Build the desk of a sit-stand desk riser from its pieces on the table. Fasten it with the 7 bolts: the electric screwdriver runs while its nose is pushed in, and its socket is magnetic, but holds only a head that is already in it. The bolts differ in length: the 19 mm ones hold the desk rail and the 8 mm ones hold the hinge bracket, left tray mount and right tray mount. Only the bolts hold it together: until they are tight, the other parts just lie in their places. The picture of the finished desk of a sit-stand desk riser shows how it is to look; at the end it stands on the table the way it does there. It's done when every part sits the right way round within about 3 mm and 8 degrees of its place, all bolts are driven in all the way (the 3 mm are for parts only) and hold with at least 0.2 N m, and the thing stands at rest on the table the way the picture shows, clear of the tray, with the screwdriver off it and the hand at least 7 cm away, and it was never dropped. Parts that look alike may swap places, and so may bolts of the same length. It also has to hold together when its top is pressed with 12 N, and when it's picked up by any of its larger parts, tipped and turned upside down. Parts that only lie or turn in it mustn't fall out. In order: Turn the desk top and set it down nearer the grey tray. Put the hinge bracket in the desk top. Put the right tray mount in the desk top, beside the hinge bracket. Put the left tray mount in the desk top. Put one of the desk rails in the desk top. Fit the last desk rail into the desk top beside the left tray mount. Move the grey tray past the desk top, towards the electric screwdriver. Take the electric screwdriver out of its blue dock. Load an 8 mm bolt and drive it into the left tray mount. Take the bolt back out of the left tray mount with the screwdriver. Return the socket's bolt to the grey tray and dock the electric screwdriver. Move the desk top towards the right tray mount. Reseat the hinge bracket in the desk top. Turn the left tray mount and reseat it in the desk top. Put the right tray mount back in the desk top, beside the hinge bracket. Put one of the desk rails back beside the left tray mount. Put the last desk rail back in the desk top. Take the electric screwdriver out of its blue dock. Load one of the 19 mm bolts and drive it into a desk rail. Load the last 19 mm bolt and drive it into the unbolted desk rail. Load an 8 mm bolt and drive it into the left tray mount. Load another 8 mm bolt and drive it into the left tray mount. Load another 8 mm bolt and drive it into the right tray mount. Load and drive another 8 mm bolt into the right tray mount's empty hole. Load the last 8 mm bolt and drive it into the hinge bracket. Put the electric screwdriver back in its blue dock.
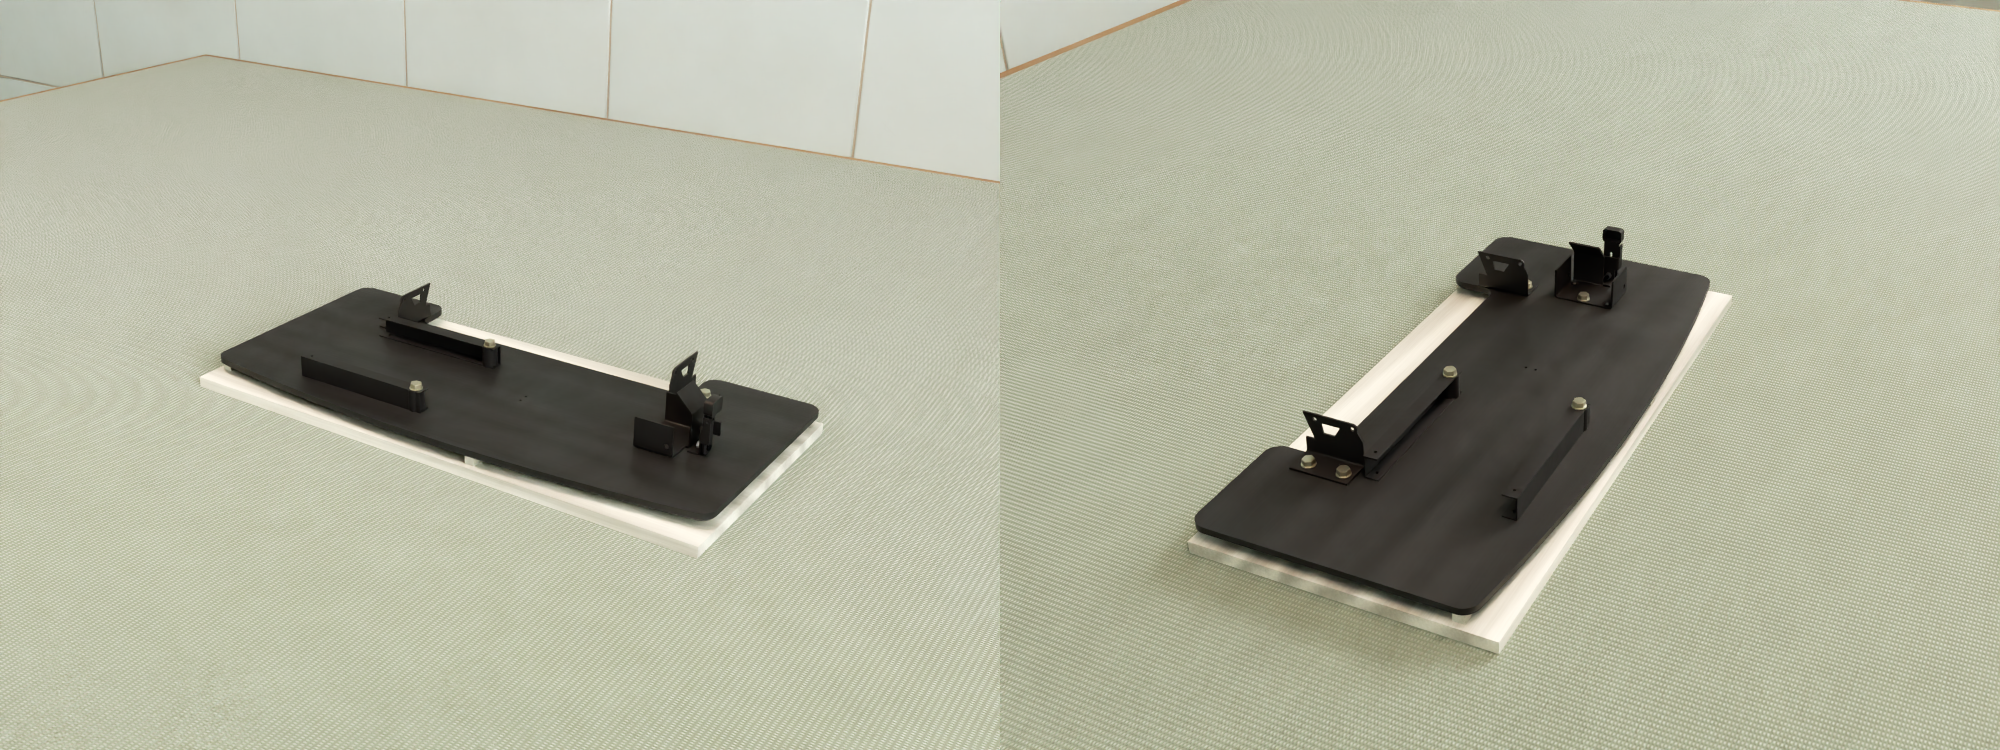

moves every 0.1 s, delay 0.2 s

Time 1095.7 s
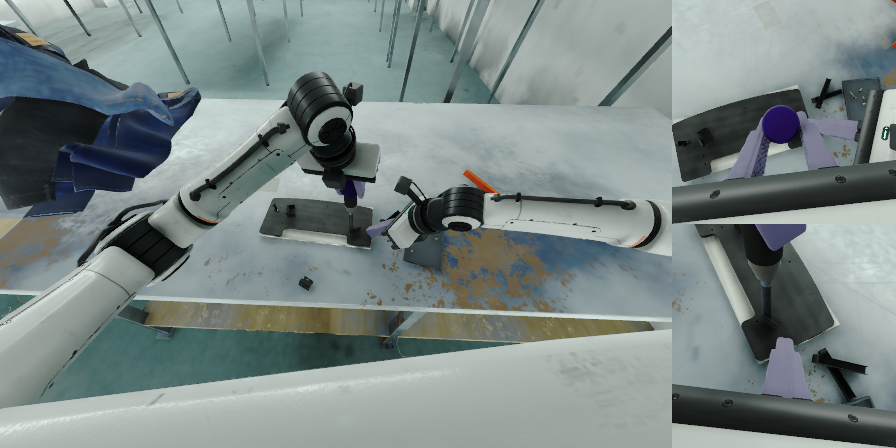C554 R524628338457582539568500573000e618553283 L509595342521590539595491470037e434570292 E494554

hold
hold
hold
hold
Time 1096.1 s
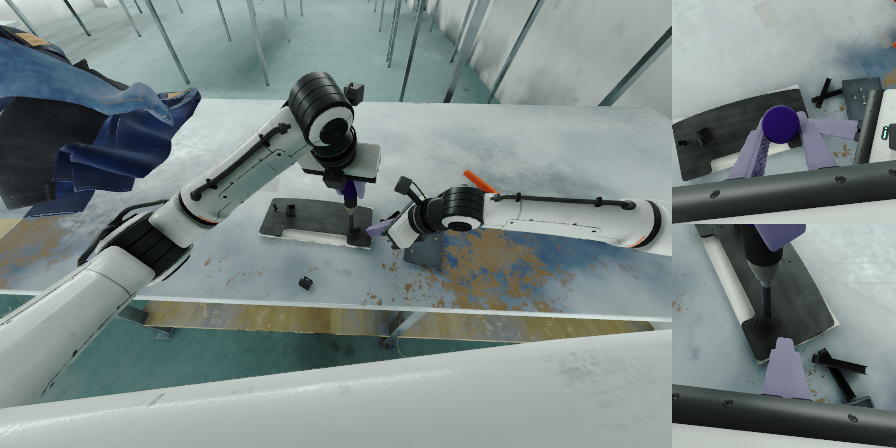C554 R524628338457582539568500573000e618553283 L509595342520590539595492470037e434570292 E494554

hold
hold
hold
hold
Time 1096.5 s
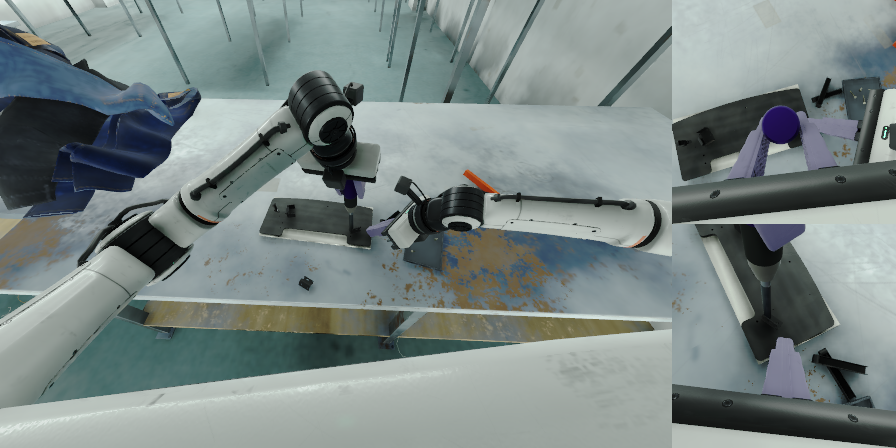C554 R524628338457582539568500573000e618553283 L509595342521590539595491470037e434570292 E494554

hold
hold
hold
hold
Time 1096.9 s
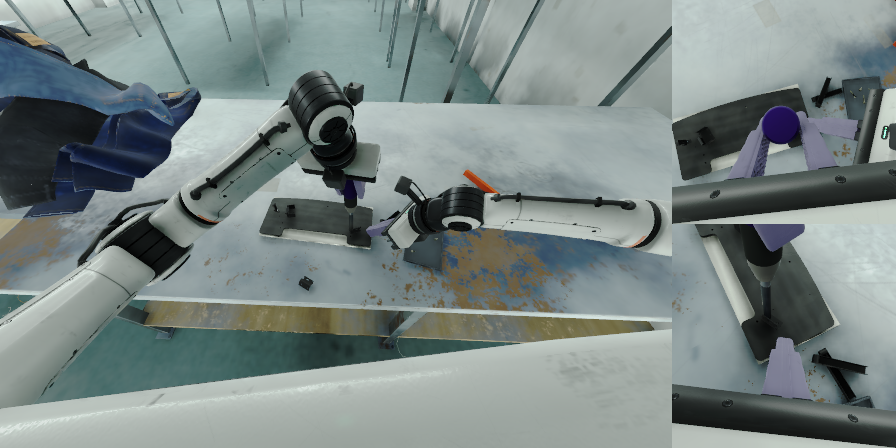C554 R524628338457582539568500573000e618553283 L509595342520590539595492470037e434570292 E494554

hold
hold
hold
hold
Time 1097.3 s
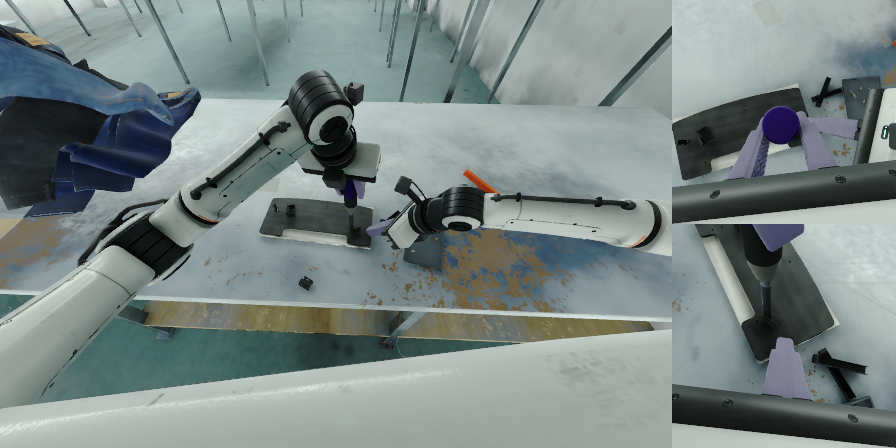C554 R524628338457582539568500573000e618553283 L509595342520590539595492470037e434570292 E494554

hold
hold
hold
hold
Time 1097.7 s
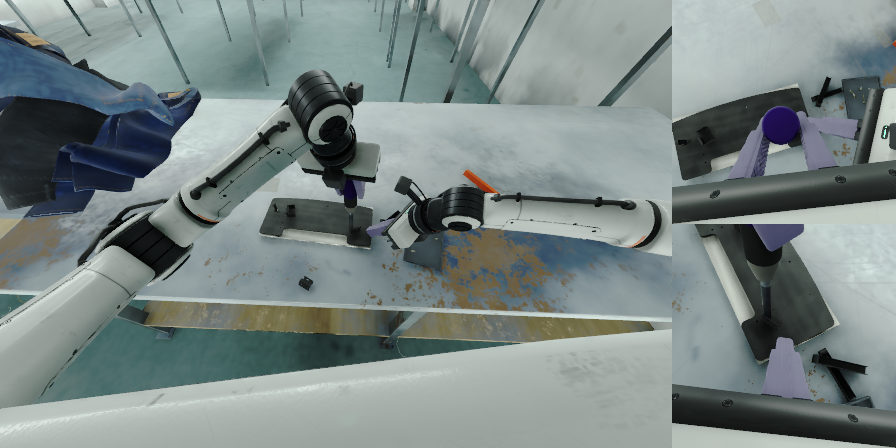C554 R524628338457582539568500573000e618553283 L509595342520590538595491470037e434570292 E494554

hold
hold
hold
hold
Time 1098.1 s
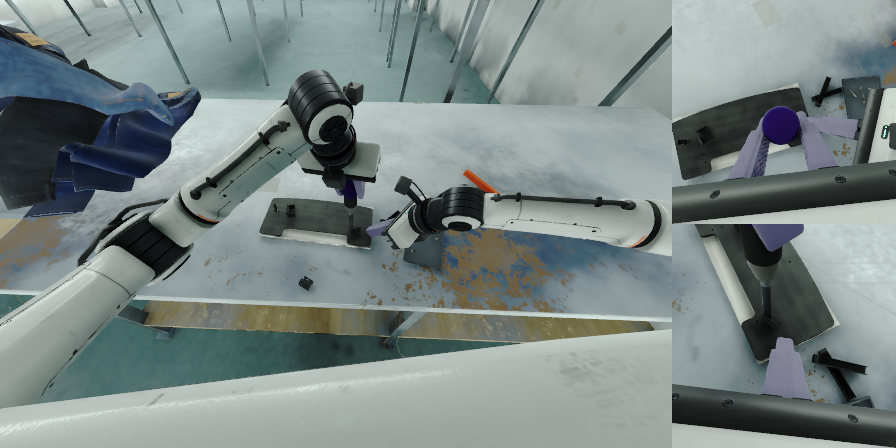C554 R524628338457582539568500573000e618553283 L509595342520590538595491470037e434570292 E494554

hold
hold
hold
hold
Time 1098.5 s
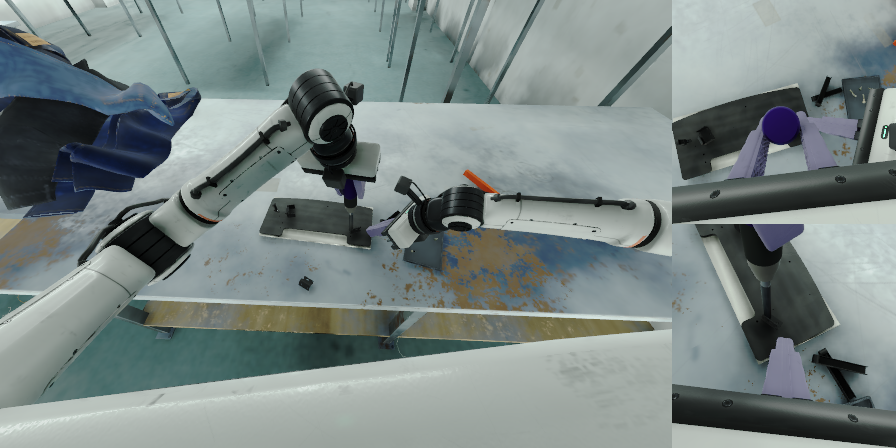C554 R524628338457582539568500573000e618553283 L509595342520590538595492470037e434570292 E494554

hold
hold
hold
hold
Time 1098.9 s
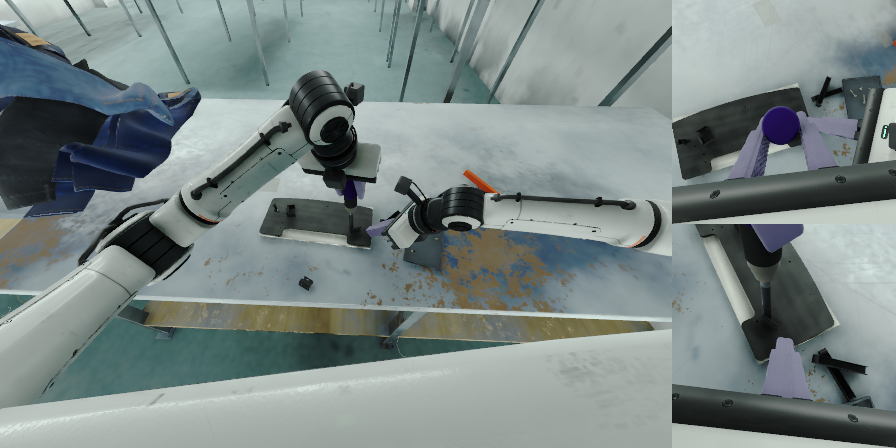C554 R524628338457582539568500573000e618553283 L509595342520590538595492470037e434570292 E494554

hold
hold
hold
hold
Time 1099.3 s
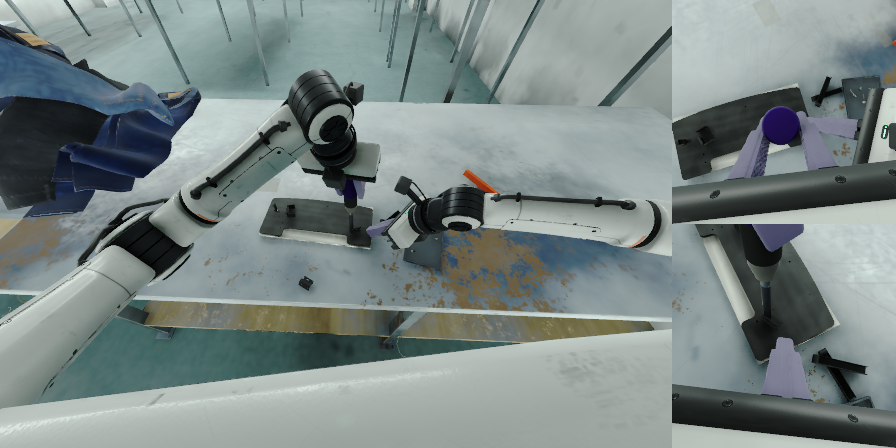C554 R524628338457582539568500573000e618553283 L509595342520590538595491470037e434570292 E494554

hold
hold
hold
hold
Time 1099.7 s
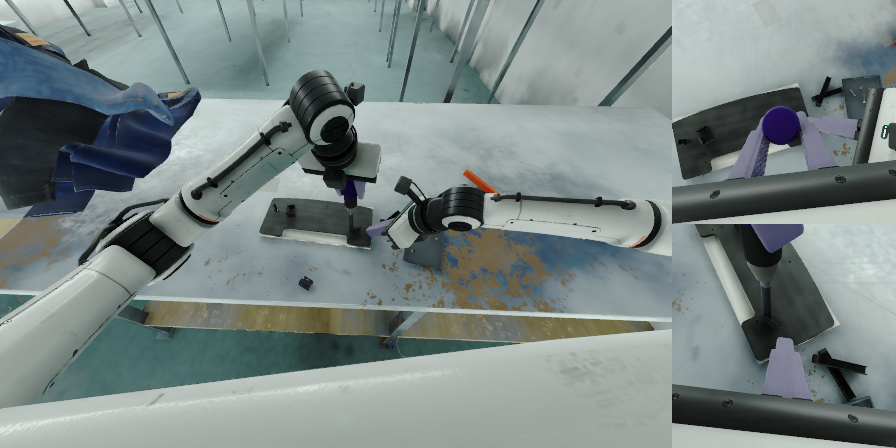C554 R523628338457582539568500573000e618553283 L509595342520590538595492470037e434570292 E494554

hold
hold
hold
hold
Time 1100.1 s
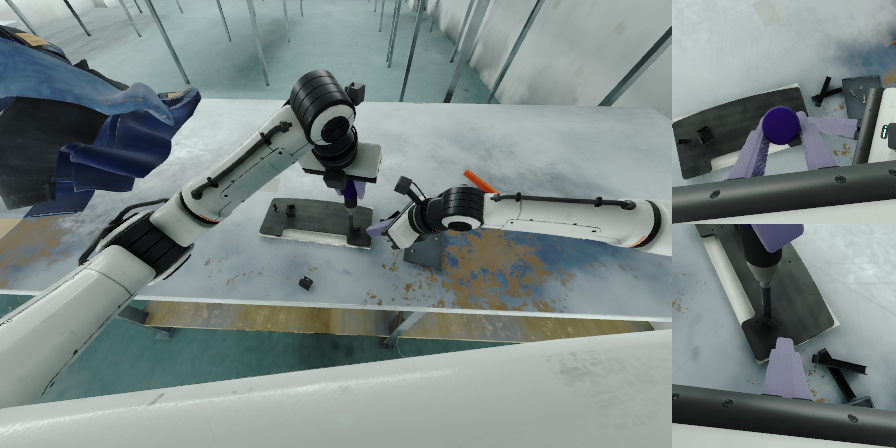C554 R523628338457582539568500573000e618553283 L509595342520590538595492470037e434570293 E494554

hold
hold
hold
hold
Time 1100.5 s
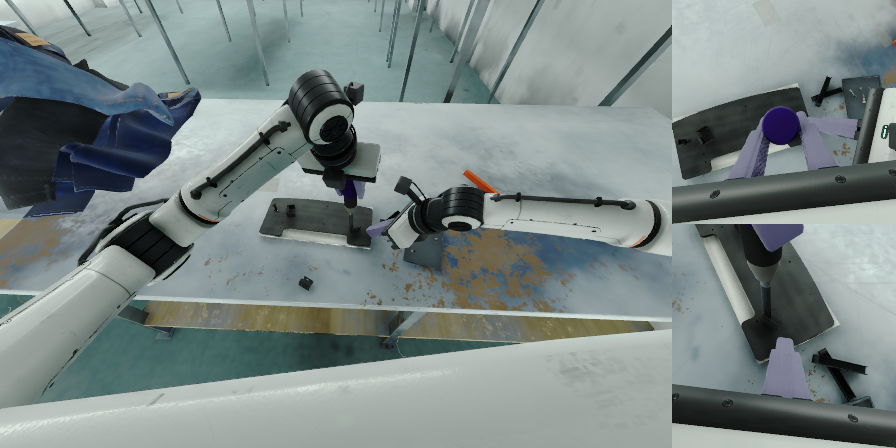C554 R524628338457582539568500573000e618553283 L509595342520590538595492470037e434570292 E494554

hold
hold
hold
hold
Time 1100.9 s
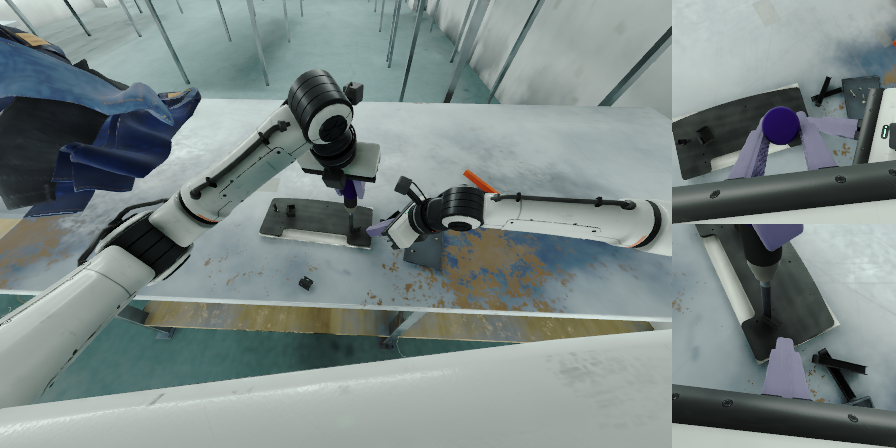C554 R524628338457582539568500573000e618553283 L509595342520590538595492470037e434570292 E494554

hold
hold
hold
hold
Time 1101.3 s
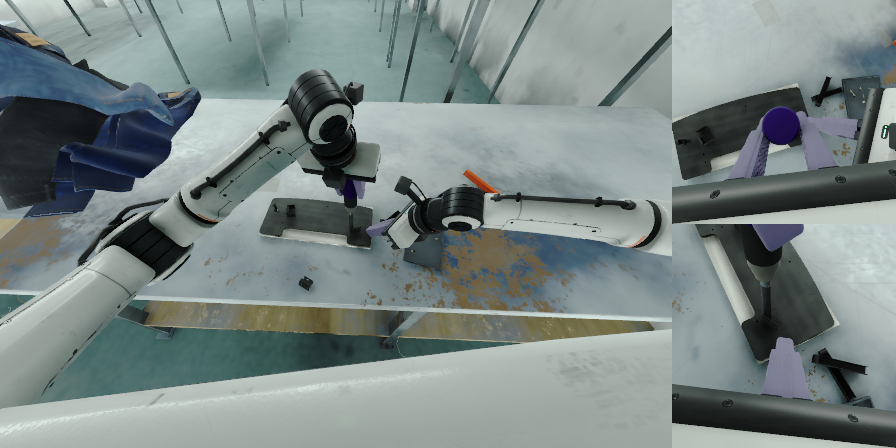C554 R524628338457582539568500573000e618553283 L509595342520590538595491470037e434570292 E494554

hold
hold
hold
hold
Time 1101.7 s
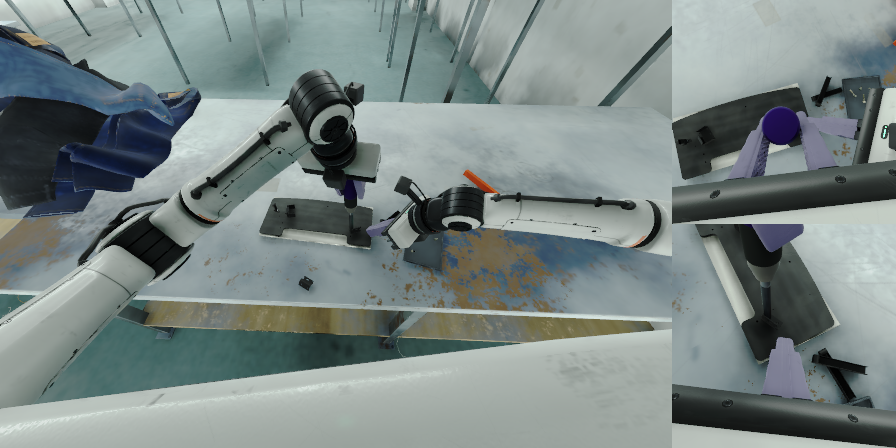C554 R523628338457582539568500573000e618553283 L509595342520590538595492470037e434570292 E494554

hold
hold
hold
hold
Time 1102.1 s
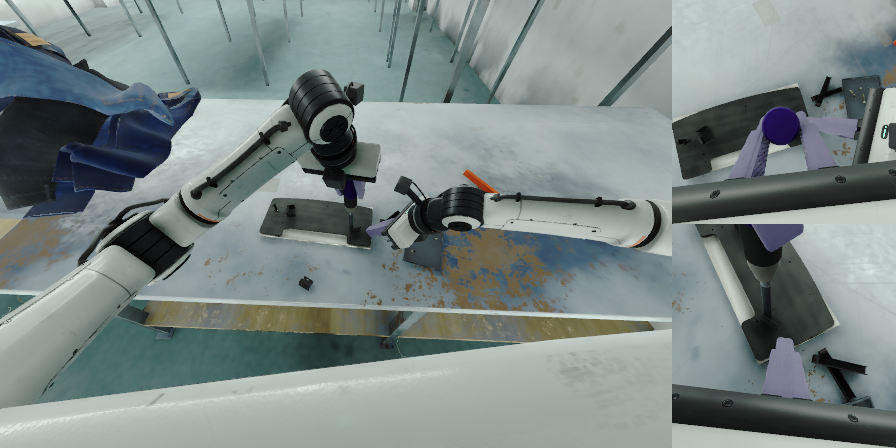C554 R523628338457582539568500573000e618553283 L509595342520590538595491470037e434570292 E494554

hold
hold
R499518503
R499513503
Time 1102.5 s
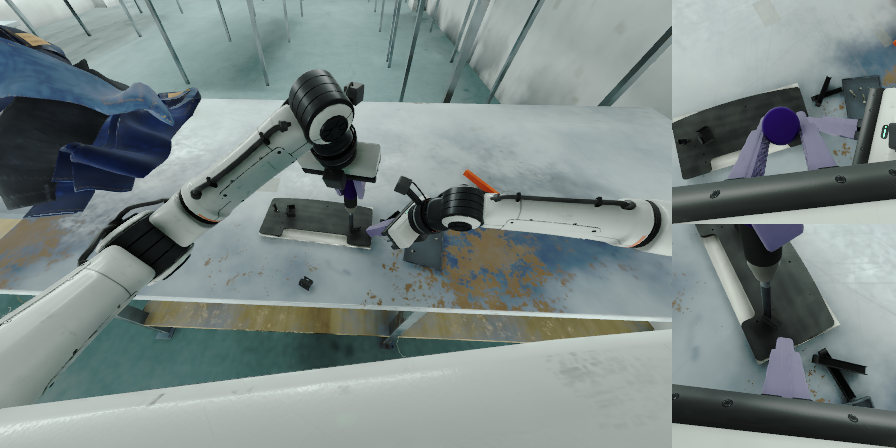C554 R524628338457582539568500573000e618553283 L509595342520590538595491470037e434570292 E494554

R499506503
R499499503
R498494505
R494493509
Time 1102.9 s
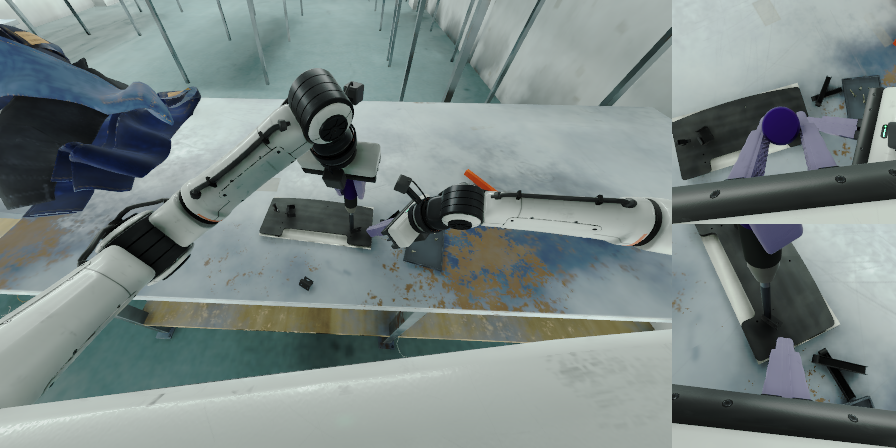C554 R524627337458583538568501573000e618553282 L509595342521590537595491470037e434570292 E494554

R492495512
R491498515
R491500515
R494502512
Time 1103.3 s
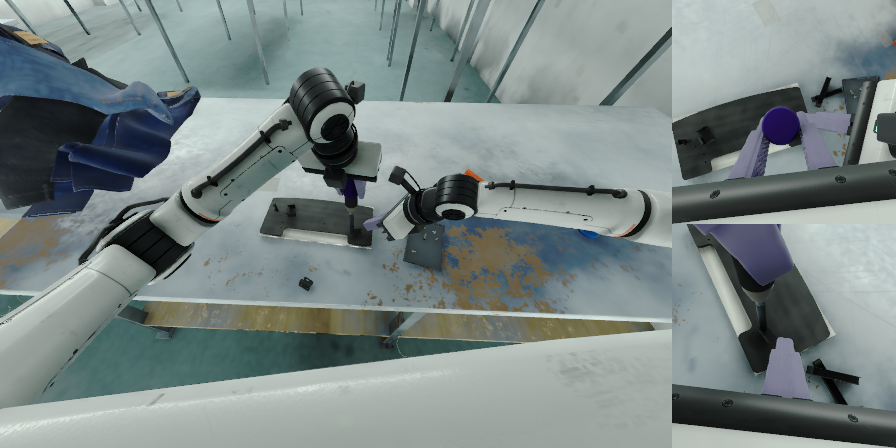C554 R521625341459582539568500573000e616553285 L509595341520590538595492470037e434570292 E494554

R496504508
R498506503
R499507500
R500507500
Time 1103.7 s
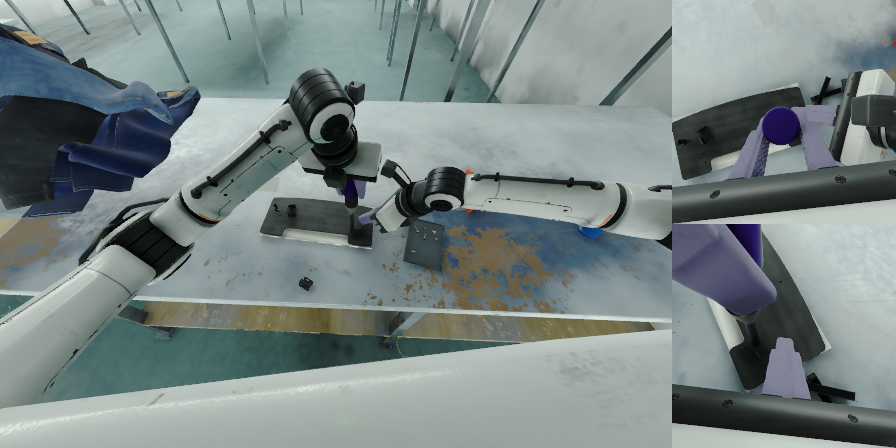C554 R518626346459582539568500573000e612554288 L509595341520590538595491469037e434570292 E494554

R501507500
R501508499
R502510499
hold
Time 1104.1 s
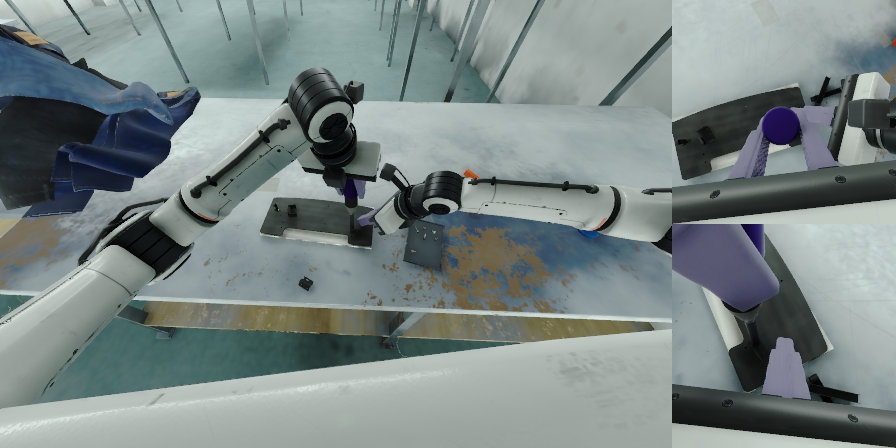C554 R518627346458582539568500573000e612555288 L509595342521590538595491469037e434570292 E494554

L502502501
hold
hold
hold
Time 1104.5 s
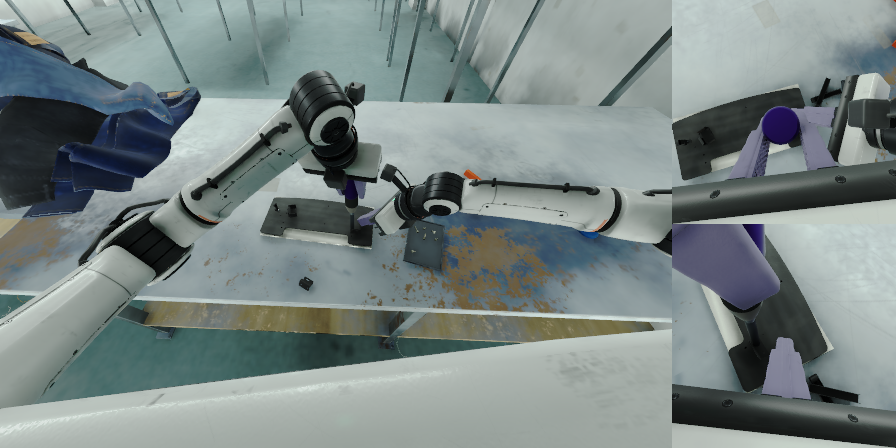C554 R518627346458581540568500573000e612555288 L509595342521590539595491470037e434570292 E494554

hold
hold
L501502501
L499502501499500496500
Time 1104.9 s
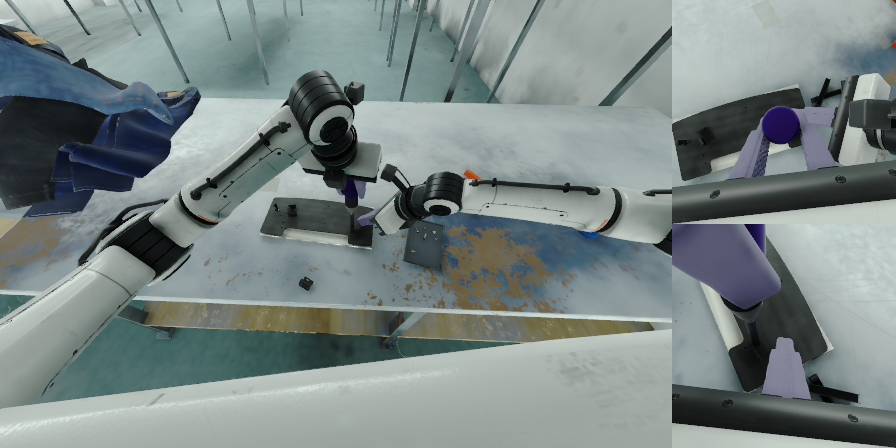C554 R518627346458581540568500573000e612555288 L510595342521590539595491470037e434570292 E494554

L497502502498500494500
L496502502498500494500
L496502501499500494500
L496502502498500493500
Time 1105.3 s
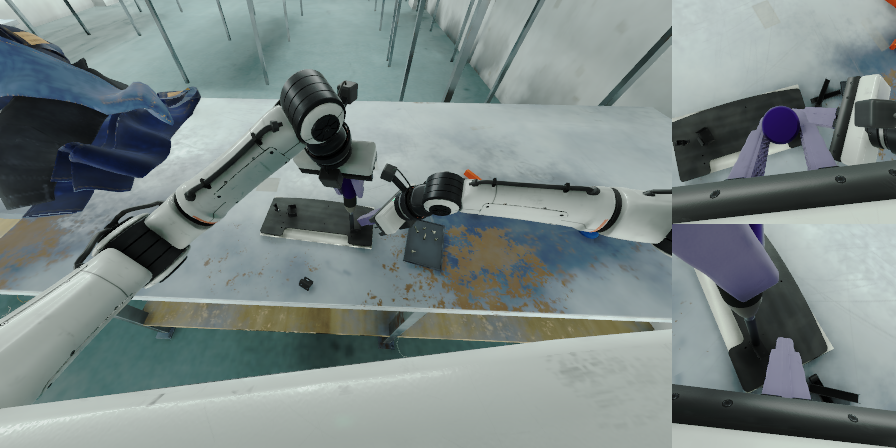C554 R518627346458581540568500573000e612555288 L509595342523590538595488470037e433571291 E494554

L496502502498500494500
L496502502497500493500
L496502502498500493500
L496501502498500493500
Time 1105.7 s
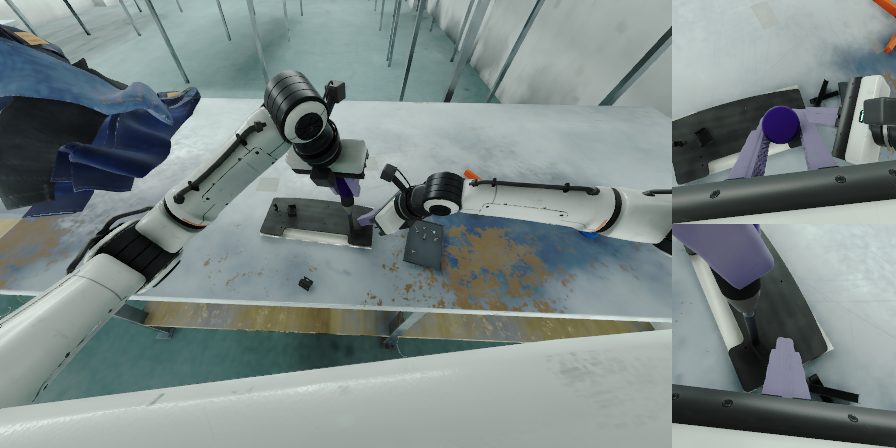C554 R518627346458581540568500573000e612555288 L506595343528589537594483469037e429572290 E494554

L497501501498500493500
L497501501498500494500
R501511499 L497501502498500494500
L498501502499500494500
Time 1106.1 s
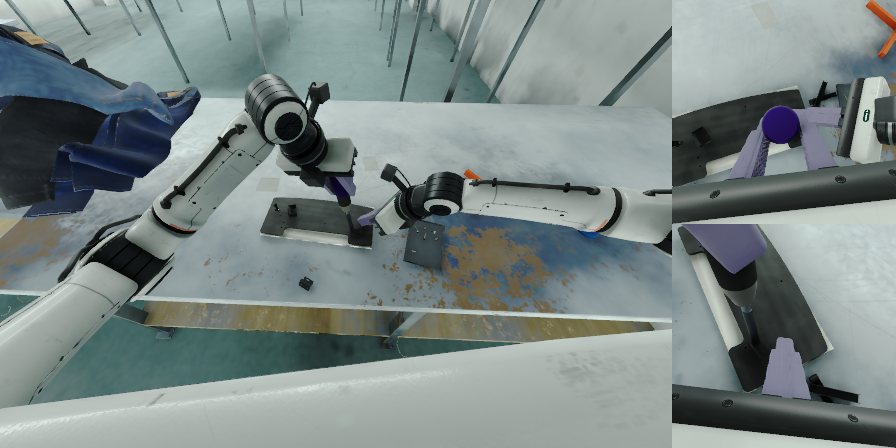C554 R518627346458581540568500573000e612555288 L504595343535587535592476470037e426575288 E494554

L497501502498500493500
L496501502498499493500
L498501502498500494500
hold
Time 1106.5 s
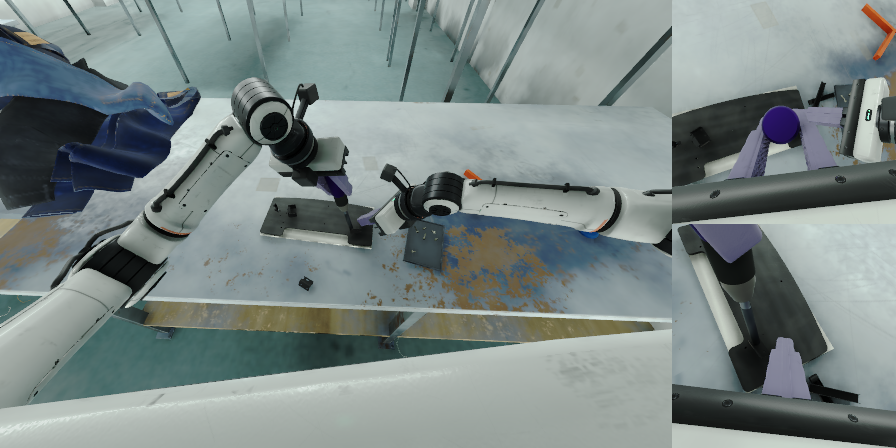C554 R518627346458581540568500573000e612555288 L502596344540585534591470470037e423577286 E494554

hold
L501500500
L501500500
L501501500500500499500
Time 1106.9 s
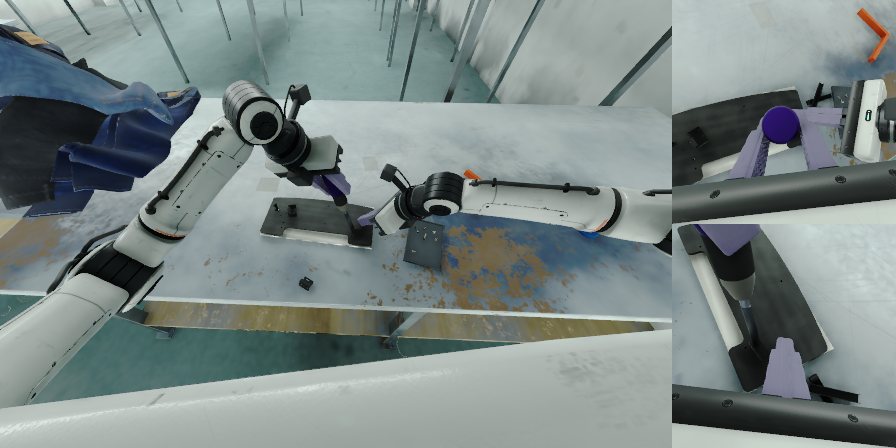C554 R518627346458581540568500573000e612555288 L502596344542585533590467471037e421578285 E494554

hold
hold
L499502502
hold
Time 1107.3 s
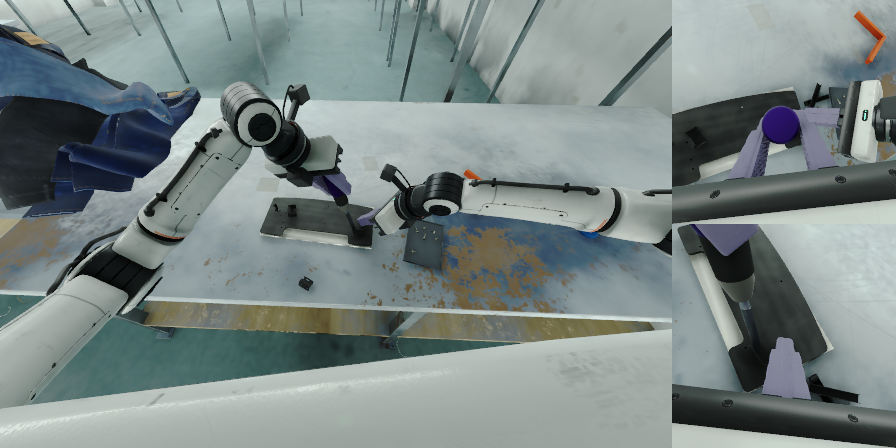C554 R518627346458581540568500573000e612555288 L502595344544584533589465470037e421578284 E494554

hold
hold
hold
hold
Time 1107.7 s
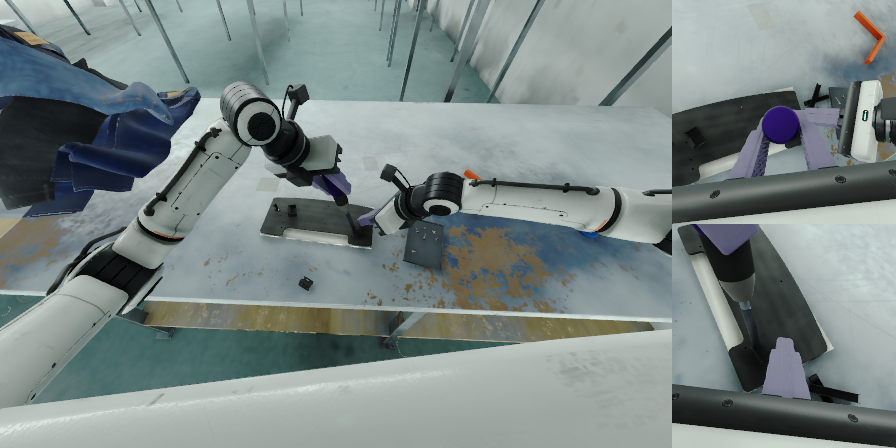C554 R518627346458581540568500573000e612555288 L502595344544584533589465471037e421578284 E494554

hold
hold
hold
hold
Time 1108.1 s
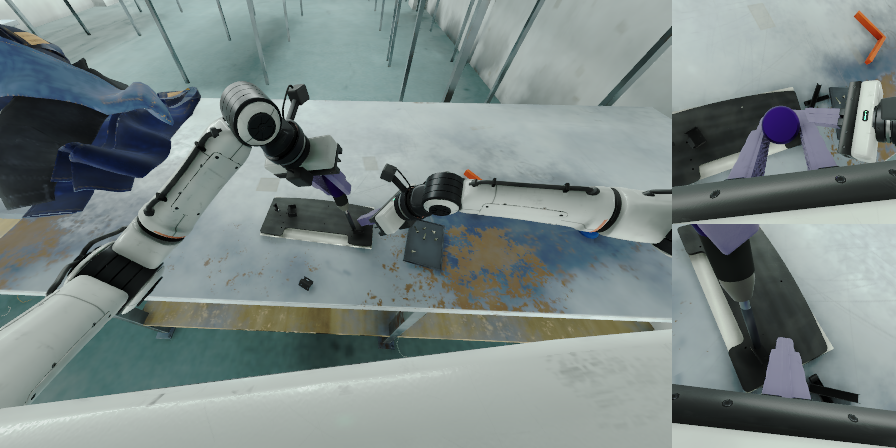C554 R518627346458581540568500573000e612555288 L502595344544584533589465471037e421578284 E494554

hold
hold
hold
hold
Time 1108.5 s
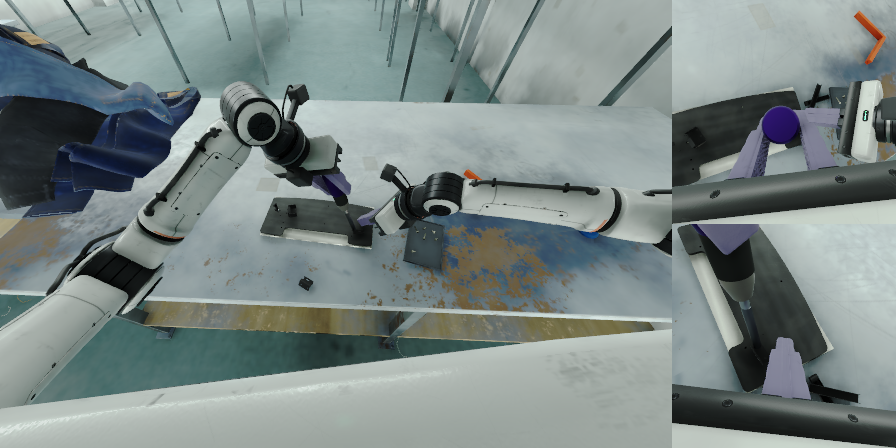C554 R518627346458581540568500573000e612555288 L502595344544584533589465471037e421578284 E494554

hold
hold
hold
hold
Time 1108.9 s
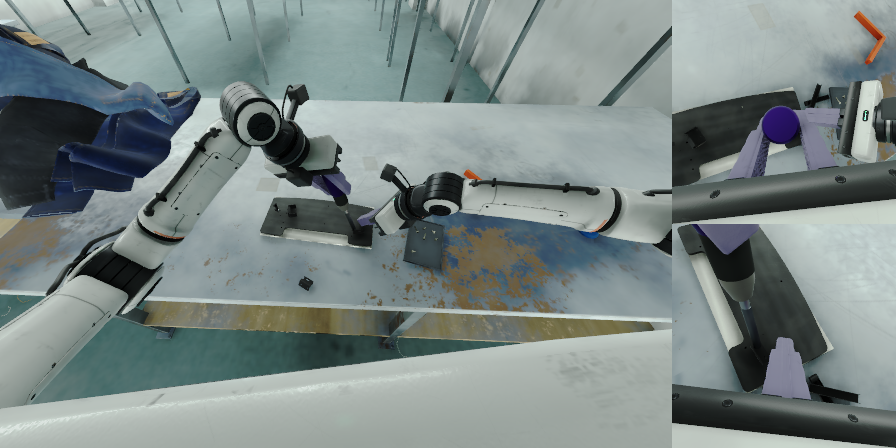C554 R518627346458581540568500573000e612555288 L502595344544584533589465471037e421578284 E494554

hold
hold
hold
hold
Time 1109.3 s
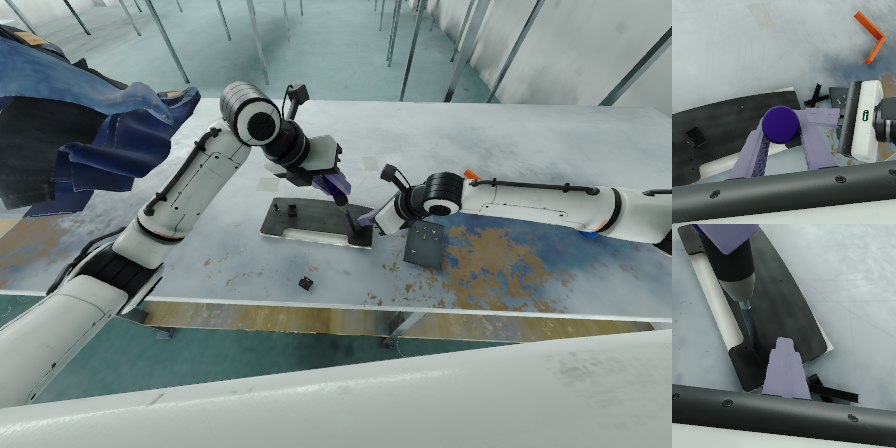C554 R518627346458581540568500573000e612555288 L502595344544584533589465471037e421578284 E494554

hold
hold
hold
hold
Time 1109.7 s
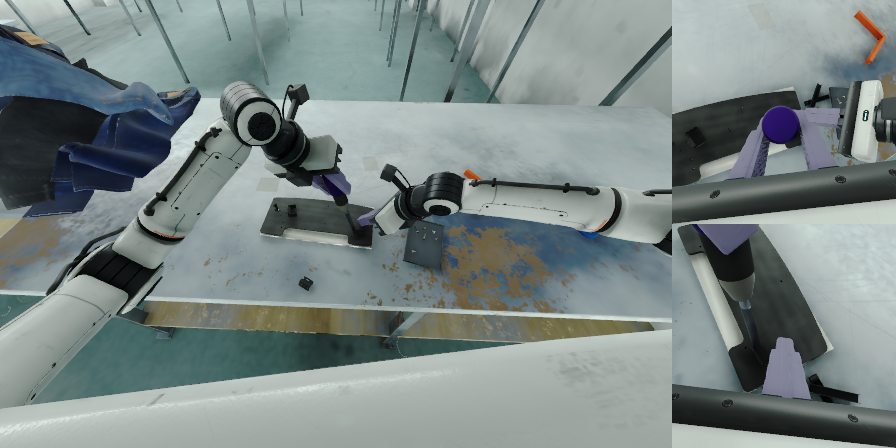C554 R518627346458581540568500573000e612555288 L502595344544584533589465471037e421578284 E494554

hold
hold
hold
hold
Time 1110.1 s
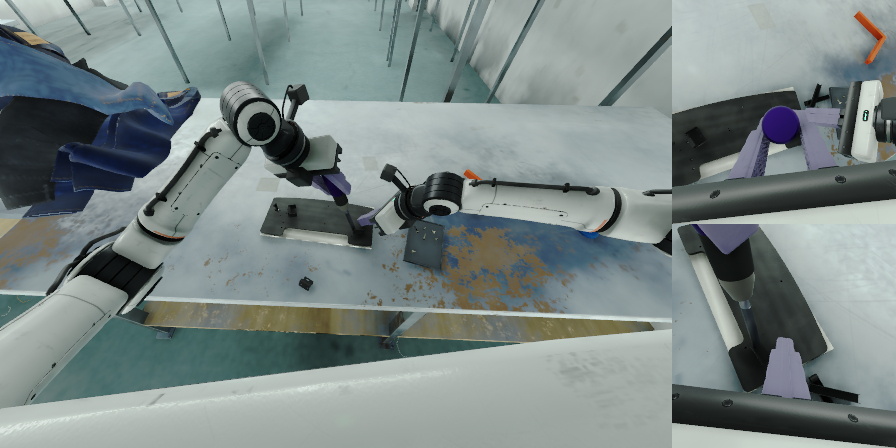C554 R518627346458581540568500573000e612555288 L502595344544584533589465471037e421578284 E494554

hold
hold
hold
hold
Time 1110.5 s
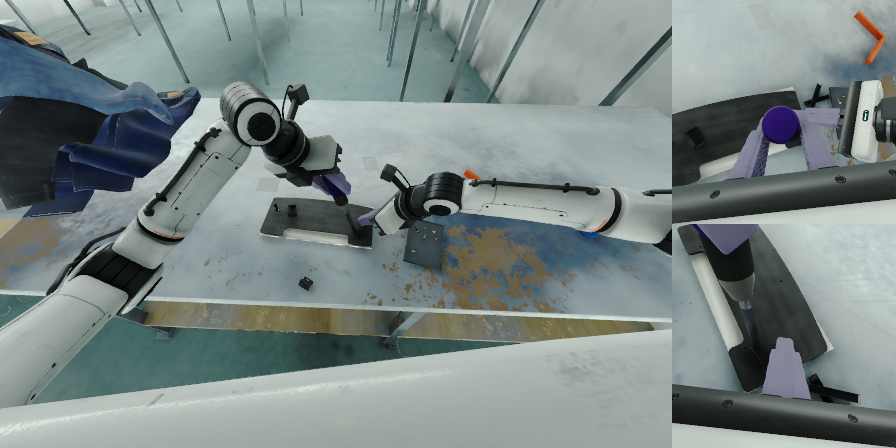C554 R518627346458581540568500573000e612555288 L502595344544584533589465471037e421578284 E494554

hold
hold
hold
hold
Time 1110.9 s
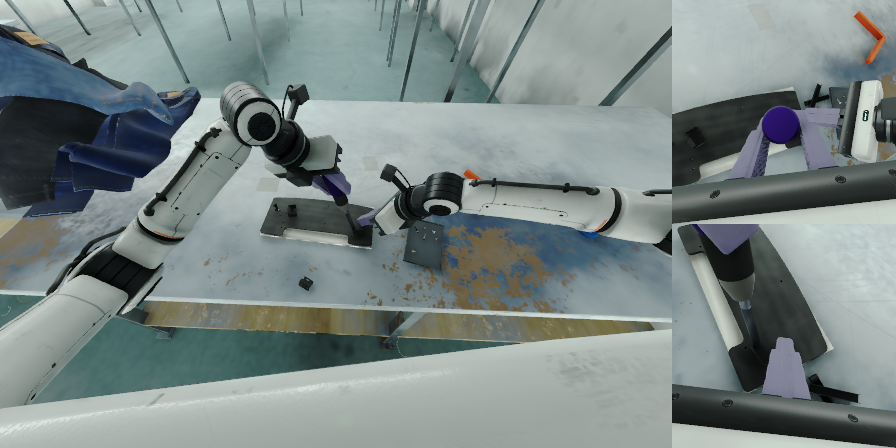C554 R518627346458581540568500573000e612555288 L502595344544584533589465471037e421578284 E494554

hold
hold
hold
hold
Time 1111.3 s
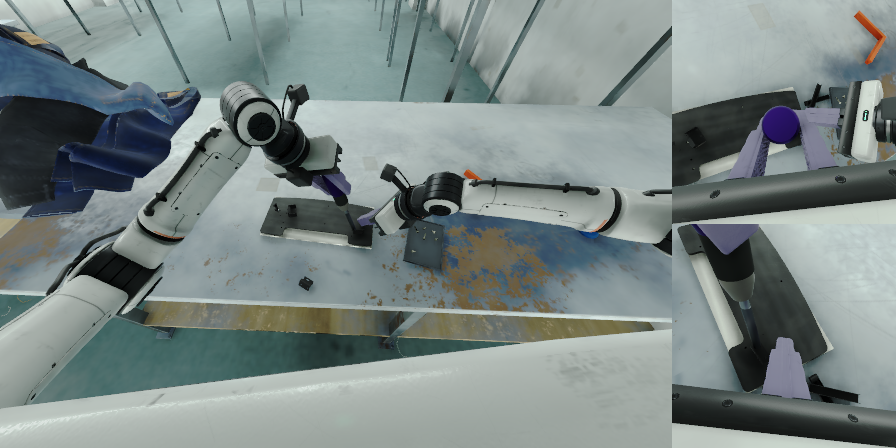C554 R518627346458581540568500573000e612555288 L502595344544584533589465471037e421578284 E494554

hold
hold
hold
hold
